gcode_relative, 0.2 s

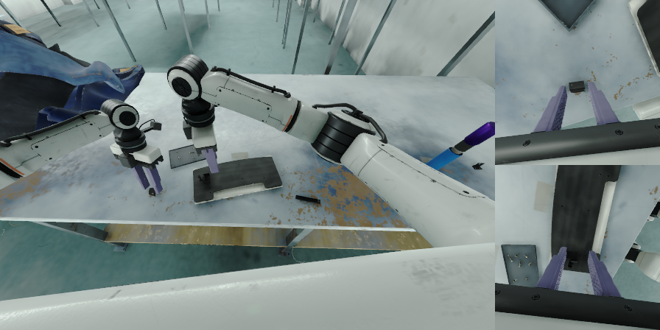R 461 65 118, 0 0 -100, -99 -11 0, 41. L 449 290 26, -24 10 -97, -40 -92 1, 42. Base. Head -6 54. Camera 143 -8 529, 59 -6 -81, -10 -99 0

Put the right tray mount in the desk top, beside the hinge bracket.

T2 G91 G1 X-1.0 Y1.0 Z-6.7 A0.0 B0.0 C0.0 S39.9
